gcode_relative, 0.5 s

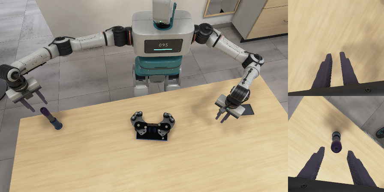R 415 -660 268, 0 0 -100, -65 76 0, 58. L 473 309 149, 0 0 -100, -71 -71 0, 20. Base. Camera 926 -127 1114, -54 1 -84, 4 100 -1

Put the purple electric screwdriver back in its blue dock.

M2
